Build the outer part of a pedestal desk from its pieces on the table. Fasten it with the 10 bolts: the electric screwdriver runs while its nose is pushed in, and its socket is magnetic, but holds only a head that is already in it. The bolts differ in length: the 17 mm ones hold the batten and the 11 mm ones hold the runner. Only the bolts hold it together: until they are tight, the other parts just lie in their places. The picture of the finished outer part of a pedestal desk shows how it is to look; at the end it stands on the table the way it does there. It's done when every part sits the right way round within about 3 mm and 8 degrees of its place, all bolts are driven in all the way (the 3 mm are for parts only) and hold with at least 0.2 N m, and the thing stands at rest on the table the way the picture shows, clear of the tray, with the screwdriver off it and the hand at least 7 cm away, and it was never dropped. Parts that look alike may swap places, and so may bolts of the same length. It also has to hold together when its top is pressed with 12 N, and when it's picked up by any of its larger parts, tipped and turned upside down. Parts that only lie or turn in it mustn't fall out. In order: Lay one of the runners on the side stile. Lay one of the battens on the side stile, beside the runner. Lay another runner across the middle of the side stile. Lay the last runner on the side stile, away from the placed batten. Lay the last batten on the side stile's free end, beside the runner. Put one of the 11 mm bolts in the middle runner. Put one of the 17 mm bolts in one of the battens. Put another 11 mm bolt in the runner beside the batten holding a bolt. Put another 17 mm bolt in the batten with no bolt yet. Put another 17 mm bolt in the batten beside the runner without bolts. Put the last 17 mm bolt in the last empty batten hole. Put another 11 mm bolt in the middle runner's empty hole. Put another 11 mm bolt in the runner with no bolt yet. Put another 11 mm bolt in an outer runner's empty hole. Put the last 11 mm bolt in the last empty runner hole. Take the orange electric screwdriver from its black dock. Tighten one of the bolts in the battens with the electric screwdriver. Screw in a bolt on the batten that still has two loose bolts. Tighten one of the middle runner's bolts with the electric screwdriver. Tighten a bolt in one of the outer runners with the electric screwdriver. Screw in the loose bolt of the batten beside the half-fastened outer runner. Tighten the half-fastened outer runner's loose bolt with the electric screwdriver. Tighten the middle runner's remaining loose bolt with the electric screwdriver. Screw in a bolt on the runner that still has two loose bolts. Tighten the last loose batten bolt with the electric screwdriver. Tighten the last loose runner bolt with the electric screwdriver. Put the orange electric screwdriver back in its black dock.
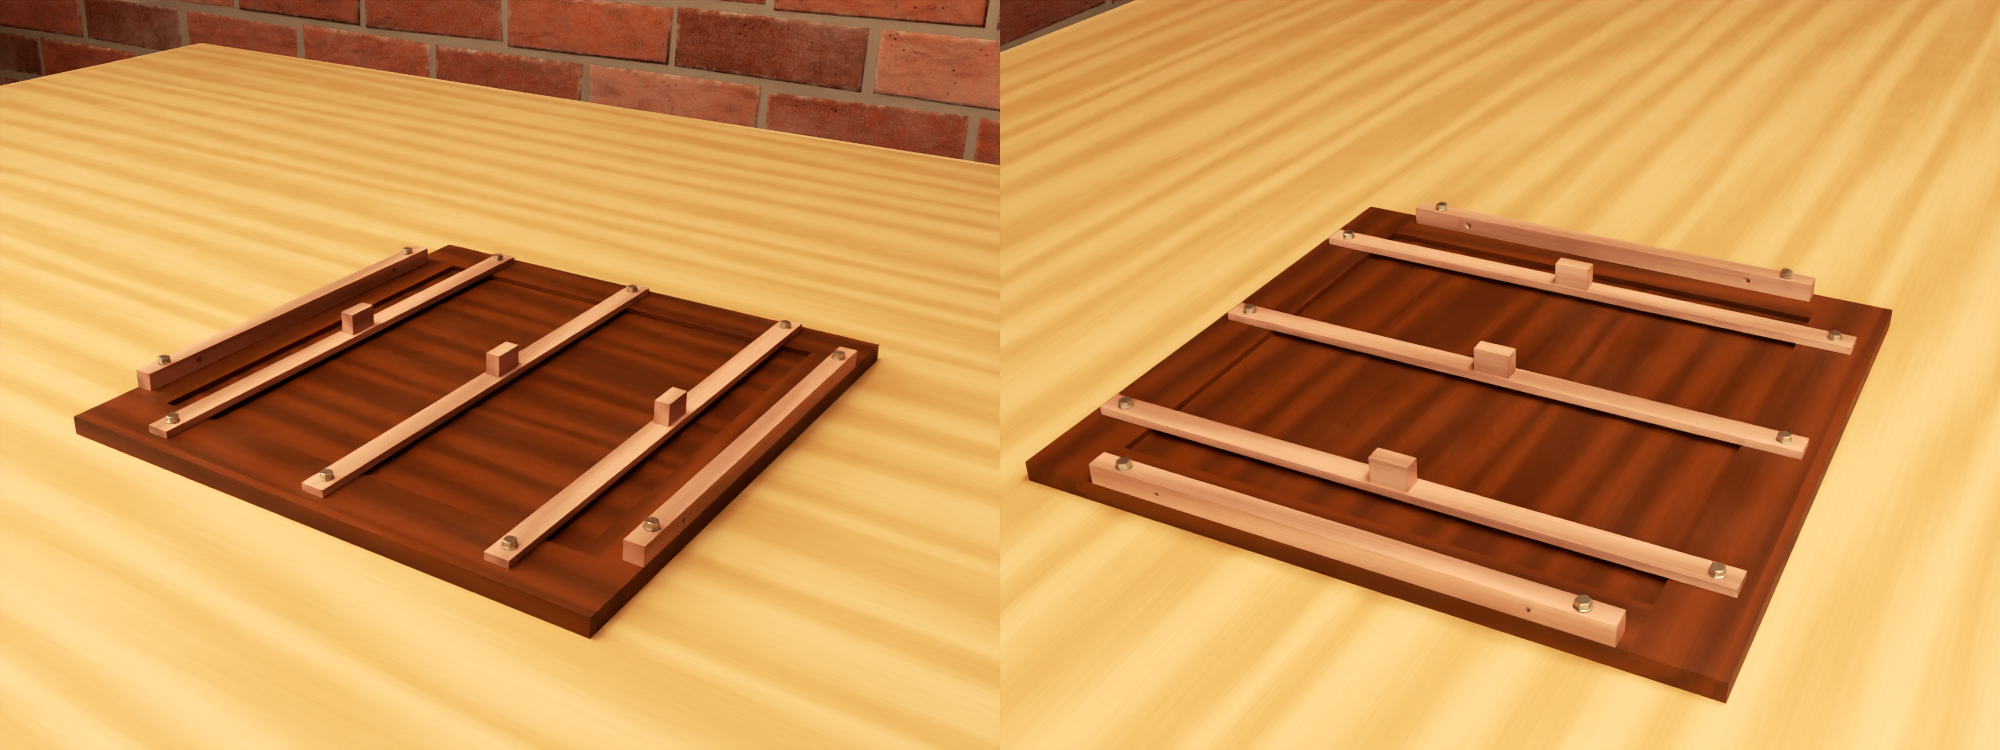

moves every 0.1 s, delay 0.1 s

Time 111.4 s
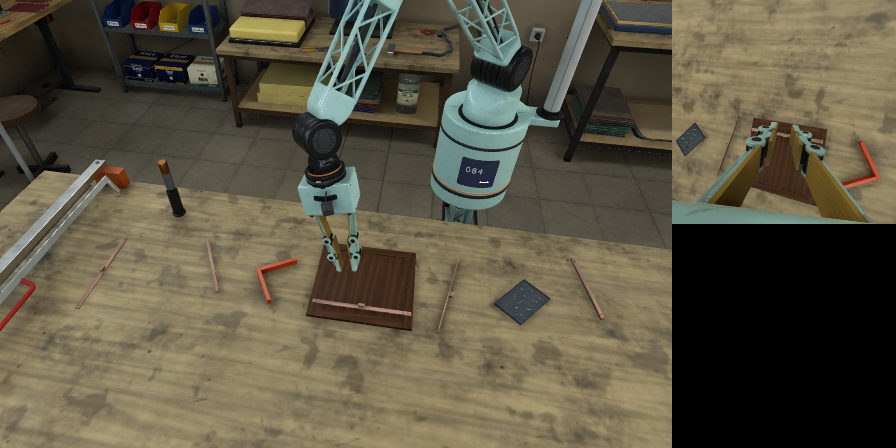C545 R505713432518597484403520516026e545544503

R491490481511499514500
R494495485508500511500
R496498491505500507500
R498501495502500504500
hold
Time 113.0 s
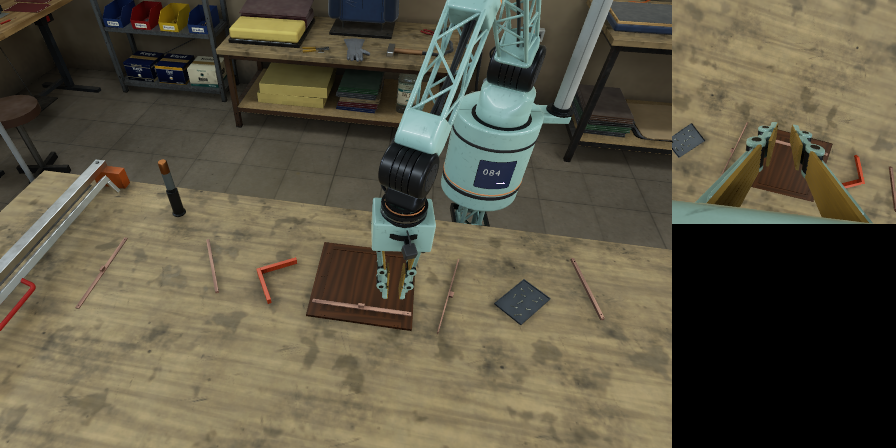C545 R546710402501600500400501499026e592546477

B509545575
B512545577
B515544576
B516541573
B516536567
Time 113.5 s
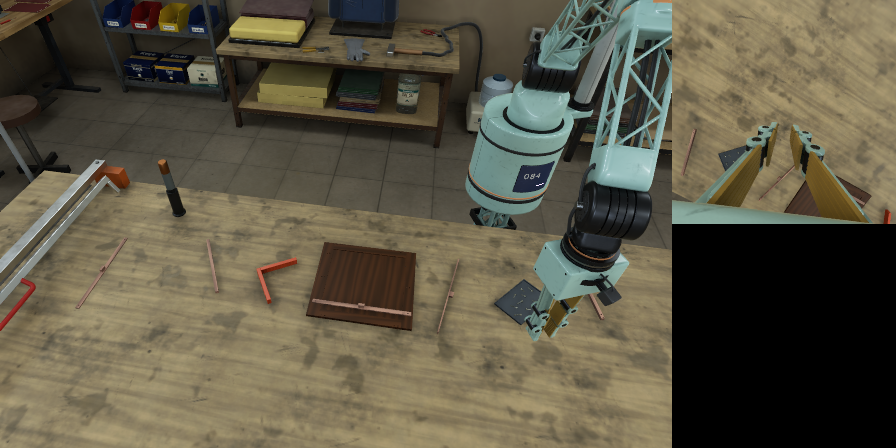C545 R626710378500600500404500472026e650546462

B516531558
B515525549
B512518538
B508512526
B504506512
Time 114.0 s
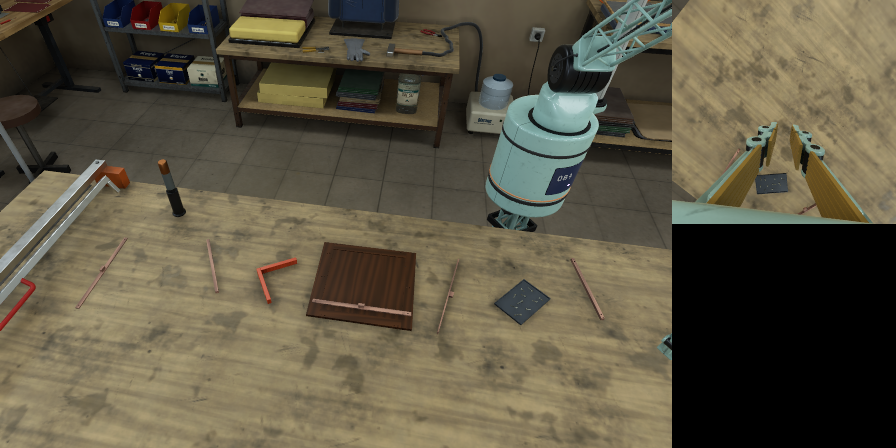C545 R679710371499600500411499455026e682546458

hold
hold
hold
hold
hold
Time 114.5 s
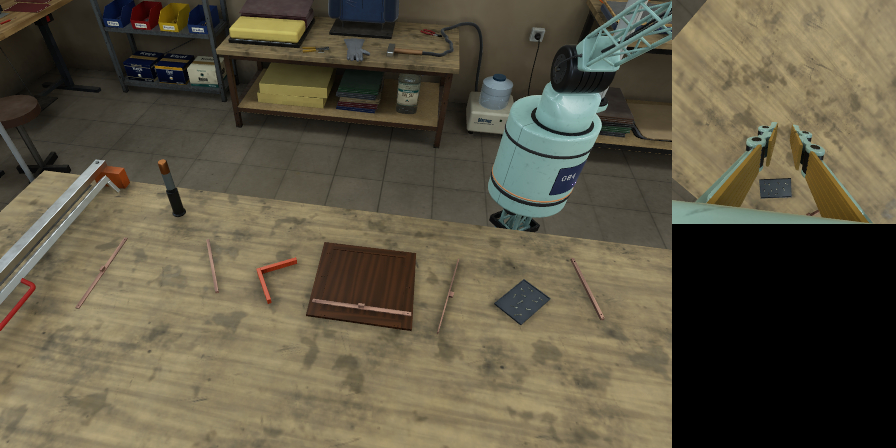C545 R685710371500600500412500453026e686545458

hold
hold
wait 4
R500502500
R500507500e500507500
R500513500e500513501
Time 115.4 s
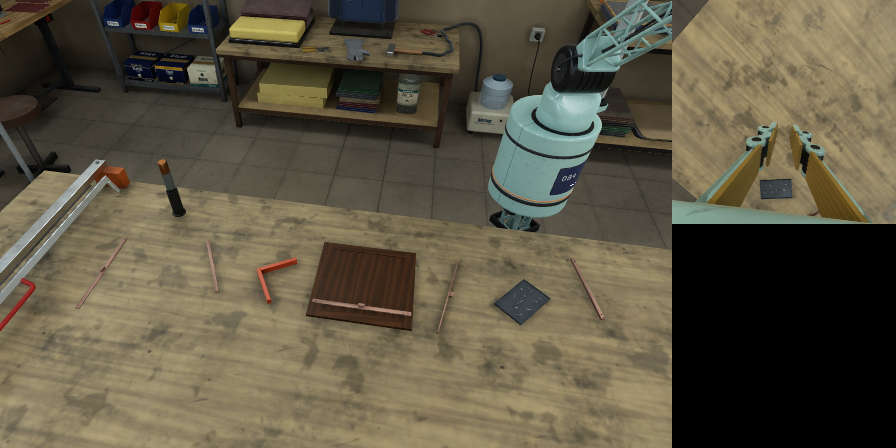C545 R685711371500600500412500453026e686546458

R500518500e500518501
R500520500e500521501
R500525500e500526501
R500530500e500530501
R500532500e500534501
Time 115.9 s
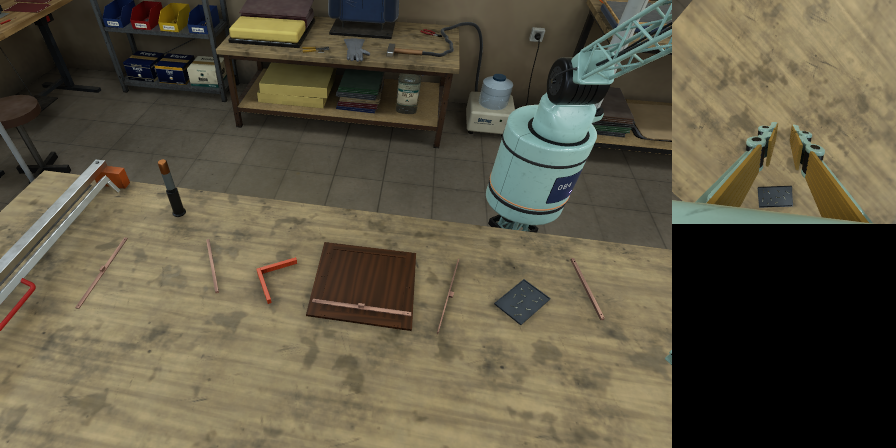C545 R685722371500600500412500453026e686556457

R500534500e500537503
R500536500e500541506
R500537500e500544508
R500537500e500547511
R500536500e500549514
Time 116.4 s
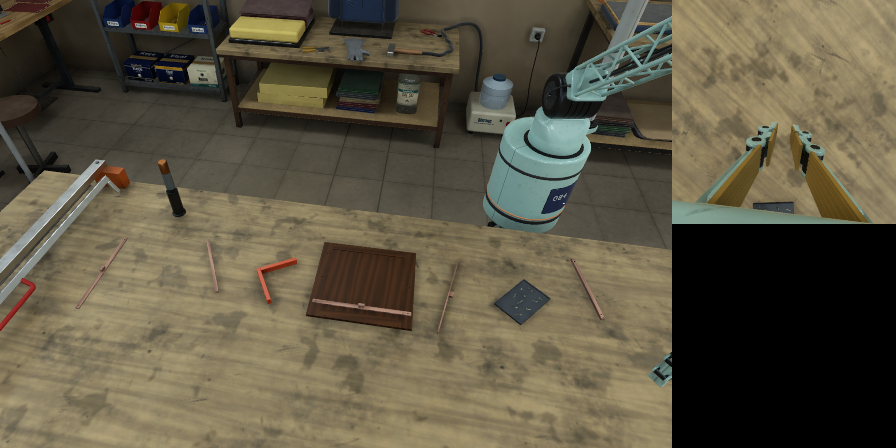C545 R685743371500600500412500453026e686575453

R500534500e500550517
R500531500e500550520
R500528500e500549522
R500525501e500547524
R500521500e500544525
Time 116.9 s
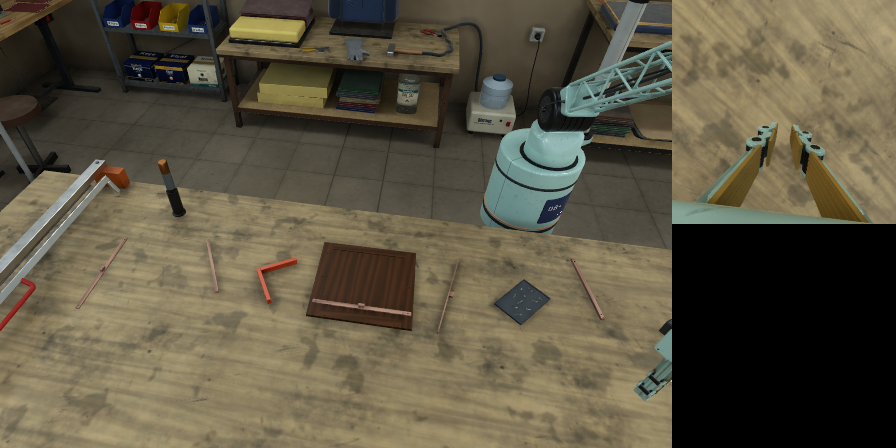C545 R685760371500600500412500453026e686589452

R500516500e500539525
R500510500e500534524
R500505500e500527522
Re500520519
Re500515514
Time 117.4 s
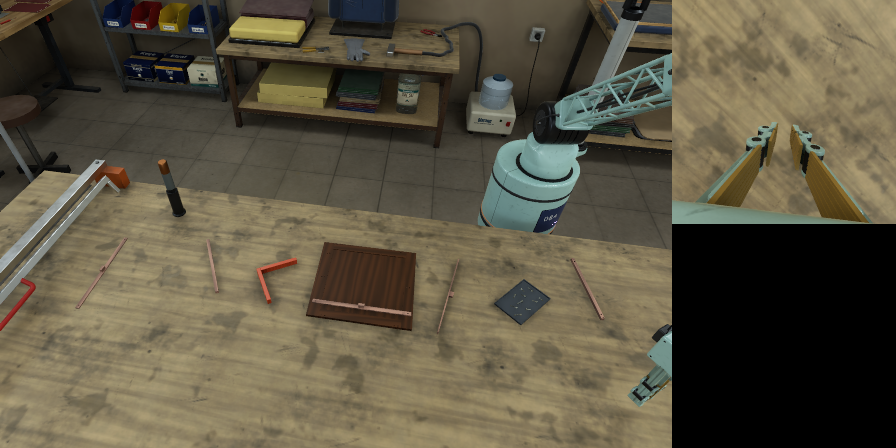C545 R685765371500600500412500453026e686597454

Re500511509
hold
hold
hold
hold
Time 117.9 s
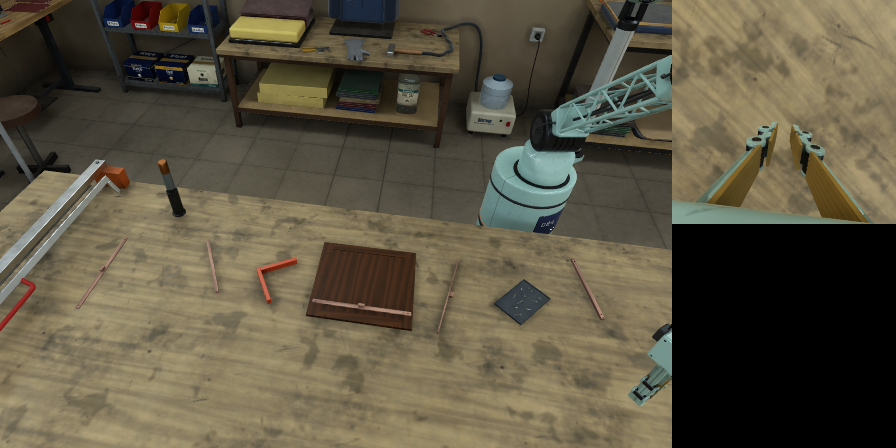C545 R685764371500600500412500453026e686600458

hold
hold
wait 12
R500497501
R500491501500499500500
R501485506499495499500
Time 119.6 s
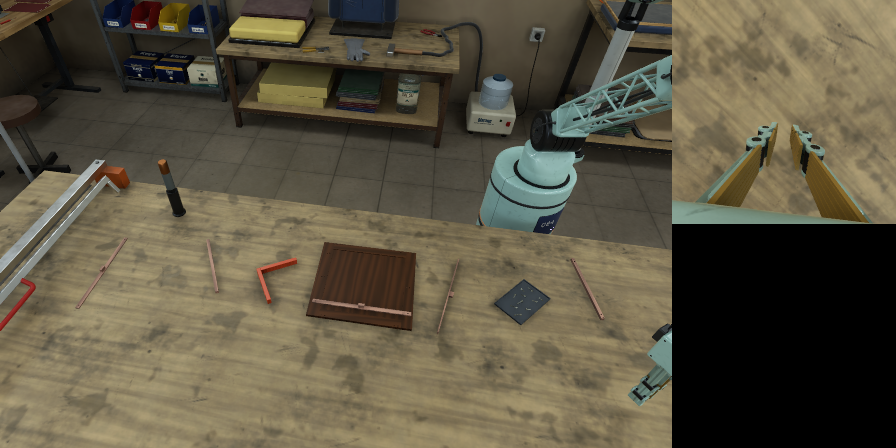C545 R685763371500600500412500453026e686599459

R502481513497489498500
R502480519496484498500
R503485522496482497500
R503491522497482496500
R503494522498482496500
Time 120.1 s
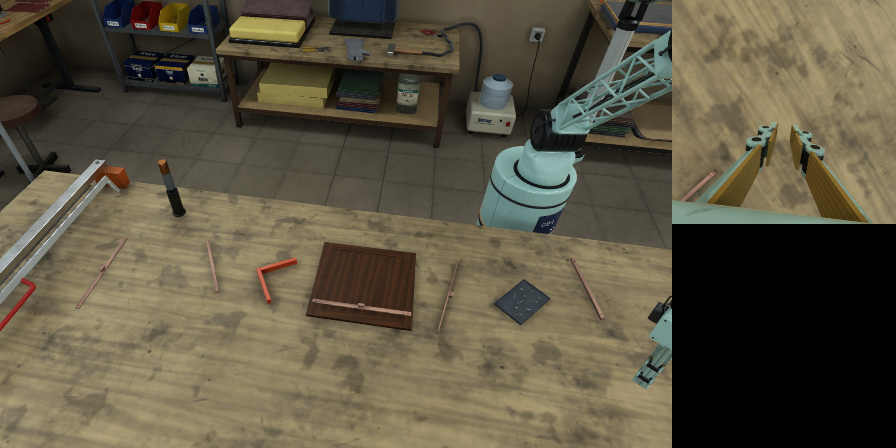C545 R686755379505600494426499433026e685590468

R503495523498482496500
R503496524498481495500
R502496525498481495500
R501497525499482495500
R501497525499482495500
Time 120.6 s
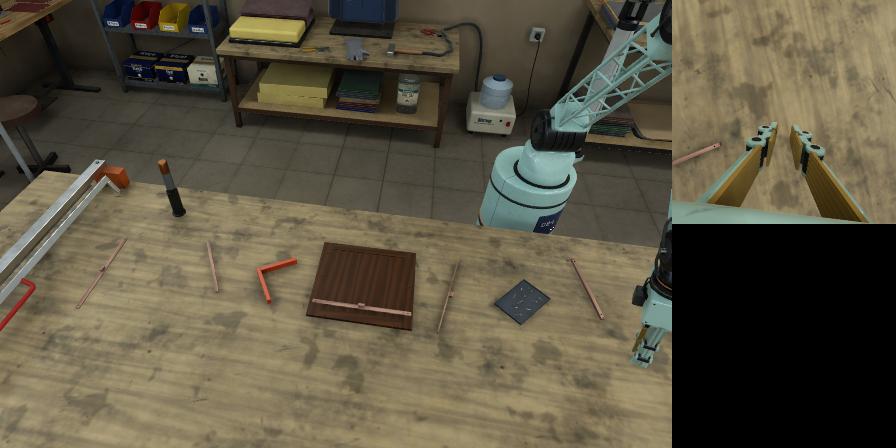C545 R688753394515598491457499410026e680582479

R501498524500482494500
R502499524500481494500
R501500523500481494500
R502500524501481494500
R501499524501482494500
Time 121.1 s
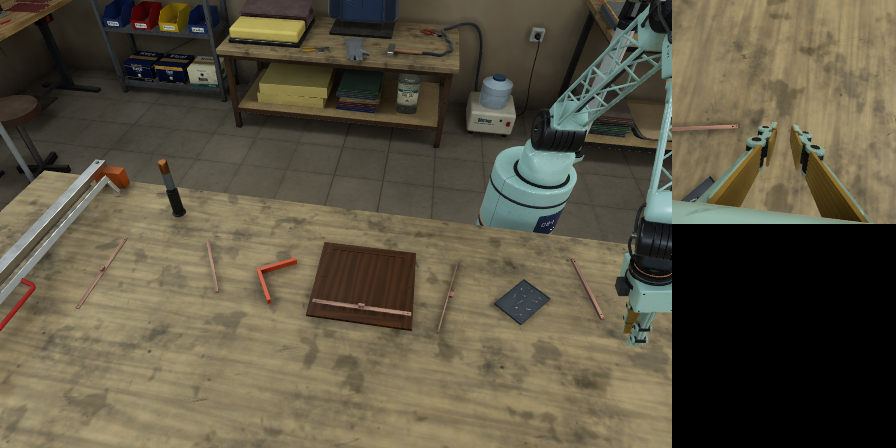C545 R688752406527596496490498400026e676579483

R501500525502482495500
R501500526502481495500
R501501524502481494500
R501501524502481494500
R501502523503481495500
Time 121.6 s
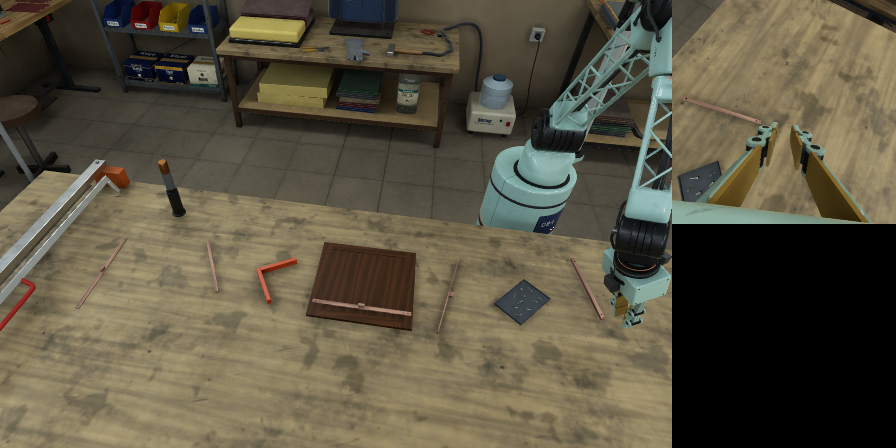C545 R689752420535593507525498403026e672579484

R502502523504481495500
R502503523504481495500
R501504523504482496500
R501504523504482496500
R501504523505481496500
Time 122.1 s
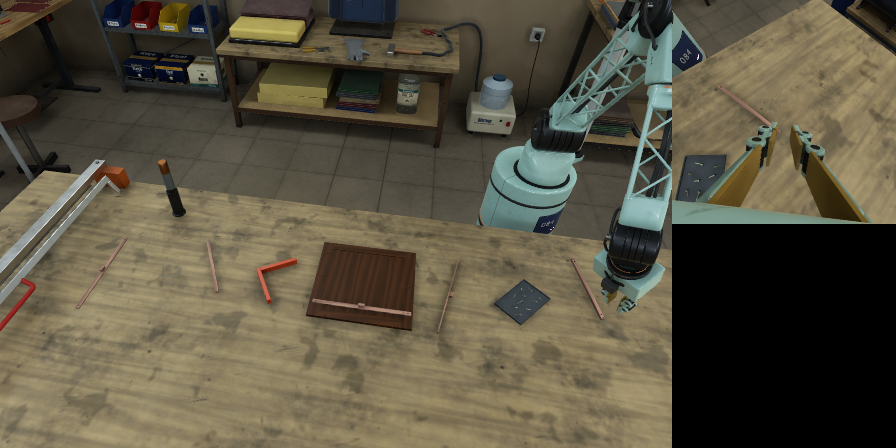C545 R690753431537590522553499415026e671581481

R502504523505481496500
R502505522505481497500
R502505521505481497500
R502505520506481497500
R501505520506481498500
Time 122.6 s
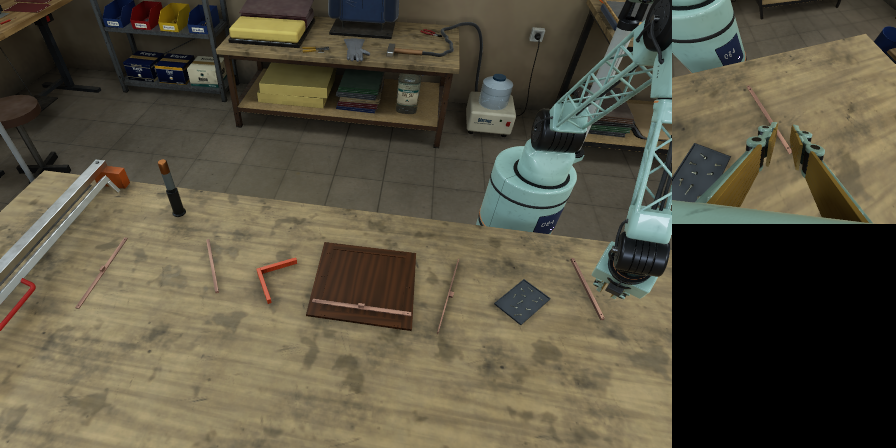C545 R691756444532585542581499441026e674586474

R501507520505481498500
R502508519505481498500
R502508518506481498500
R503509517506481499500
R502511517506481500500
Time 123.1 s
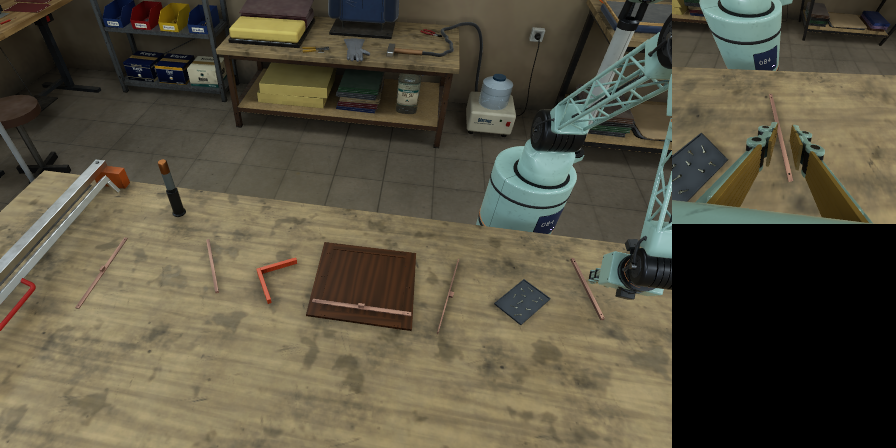C545 R692760454517580558596499473026e681592466

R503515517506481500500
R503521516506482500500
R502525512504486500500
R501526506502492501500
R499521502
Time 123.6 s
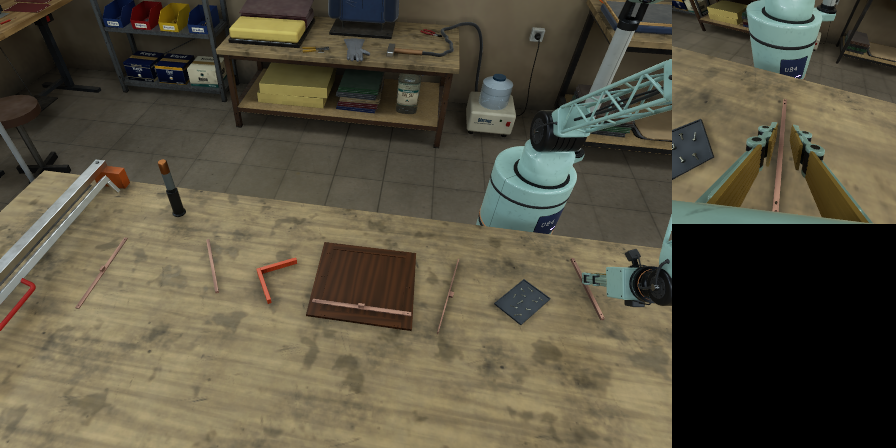C545 R693771461500574567600500500026e691603456

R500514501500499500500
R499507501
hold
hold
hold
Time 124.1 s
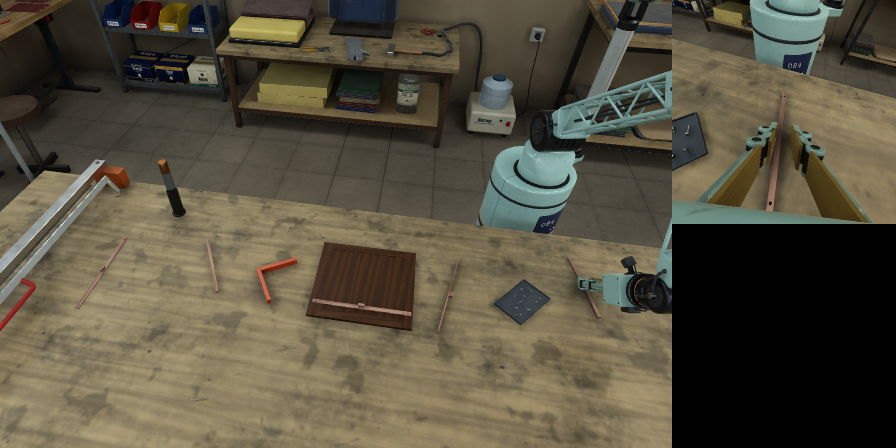C545 R693775461500574567600500501026e692605453

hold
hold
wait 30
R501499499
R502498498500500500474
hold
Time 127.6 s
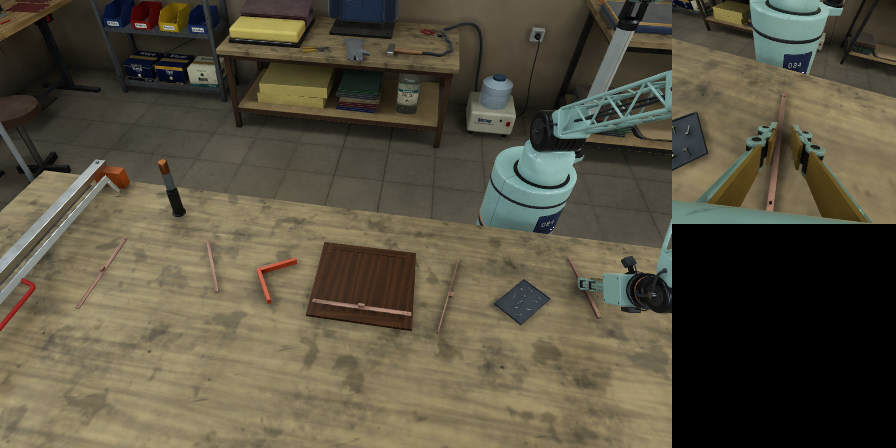C545 R693775461500574567600500501026e692605453

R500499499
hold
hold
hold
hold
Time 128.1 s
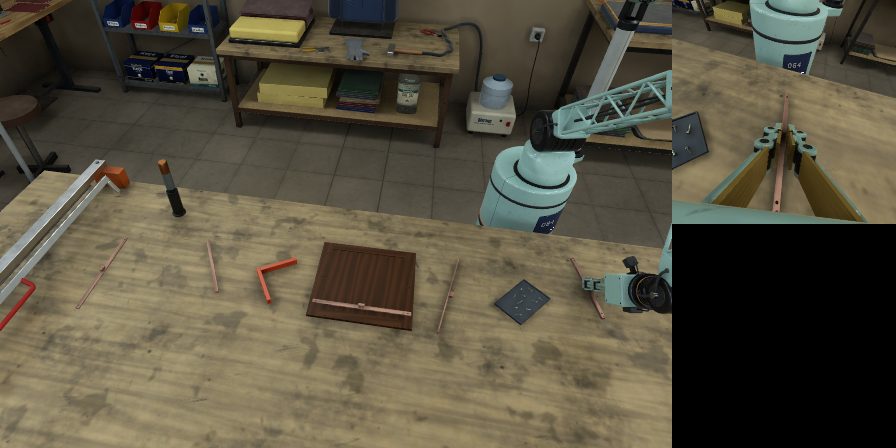C545 R694775461500574567600500501008e692605454

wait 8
R500497500
R500491500
R500482499497499499500
R499472498494497497500
R498467496490496495500
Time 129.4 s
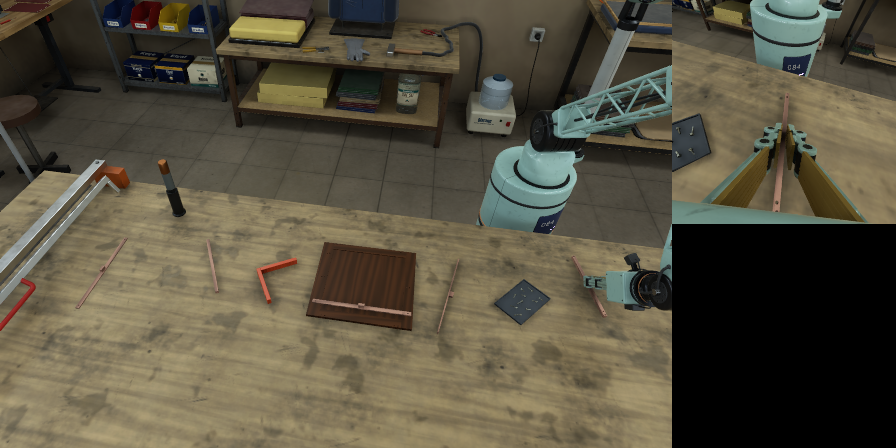C545 R694771460500575566600500501008e692601457

R496470494487494494500
R495475491486493493500
R495479488485493493500
R495482486485493493500
R494484485484493493500
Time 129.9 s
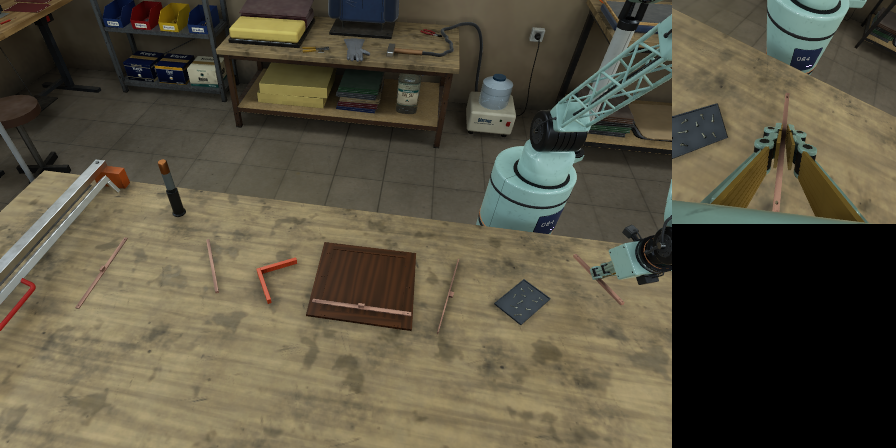C545 R691755456503590544598489515008e688578484

R492485482484493493500
R491487482484493493500
R490489480484493493500
R489491479484494492500
R489492478483494492500
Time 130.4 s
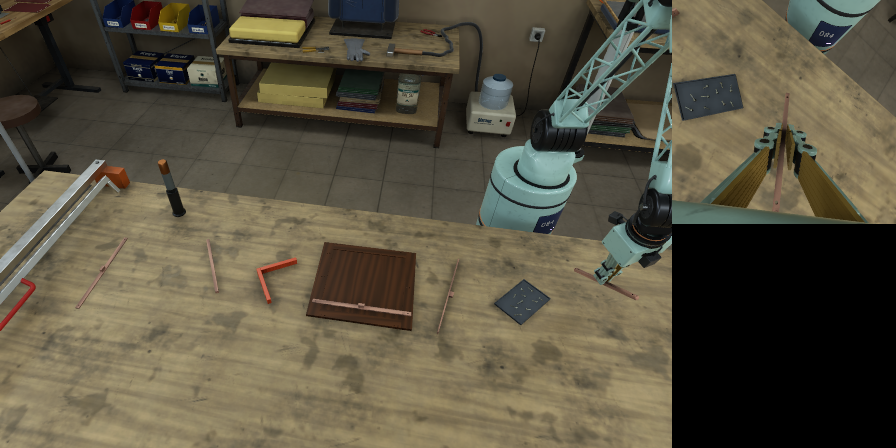C545 R687748447510597520594483531008e683570498

R488494478483493492500
R488494478483493493500
R488496478484494493500
R489498480485494493500
R489499482485494493500
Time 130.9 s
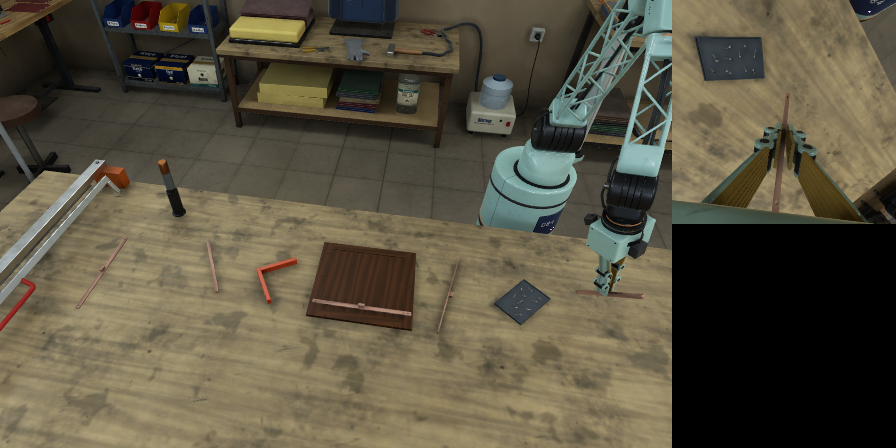C545 R681745435523597494586482548008e674566506

R488499483486495494500
R487500483486495494500
R487501482486494493500
R487501482486494493500
R486501482485494493500
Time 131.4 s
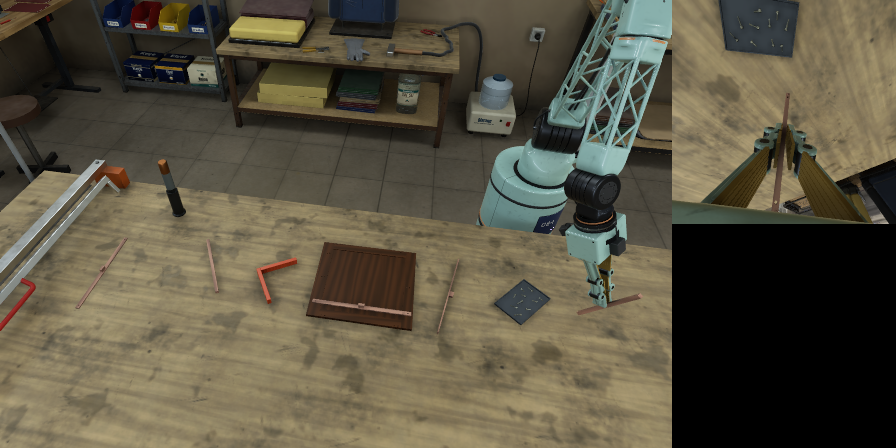C545 R674745426536590474578487561008e664568505

R485502483484494492500
R482504484484494492500
R481505487484494492500
R483507493486495492500
R486511500489496494500
